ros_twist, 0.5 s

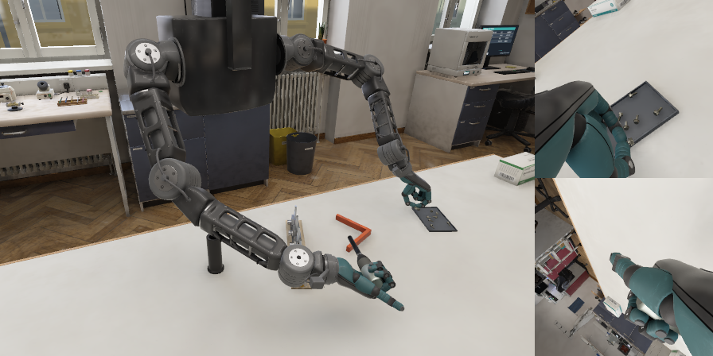R 688 56 181, 41 76 50, 37 36 -86, 0, tips 66 95 80, 21 35 70, 5 31 63, -11 34 68. L 435 507 41, 9 -6 -99, -62 -78 -1, 0, tips 18 -40 106, 19 -54 108, 6 -44 68, -10 -41 61. Base. Camera 997 -493 685, -74 49 -46, 55 84 1

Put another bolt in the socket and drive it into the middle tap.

right_twist: {linear: {x: 0.000, y: 0.000, z: 0.000}, angular: {x: 0.00, y: 0.00, z: 0.00}}
right_gripper: {position: 0.000}
right_thumb: {thumb_x: 0.000, thumb_y: 0.000, thumb_z: 0.000}
right_index: {index_x: 0.000, index_y: 0.000, index_z: 0.000}
right_middle: {middle_x: 0.000, middle_y: 0.000, middle_z: 0.000}
right_ring: {ring_x: 0.000, ring_y: 0.000, ring_z: 0.000}
left_twist: {linear: {x: 0.011, y: -0.217, z: 0.034}, angular: {x: -0.14, y: -0.20, z: 0.00}}
left_gripper: {position: 0.000}
left_thumb: {thumb_x: 0.000, thumb_y: 0.000, thumb_z: 0.000}
left_index: {index_x: 0.000, index_y: 0.000, index_z: 0.000}
left_middle: {middle_x: 0.000, middle_y: 0.000, middle_z: 0.000}
left_ring: {ring_x: 0.000, ring_y: 0.000, ring_z: 0.000}
cmd_vel: {linear: {x: 0.000, y: 0.000}, angular: {z: 0.000}}
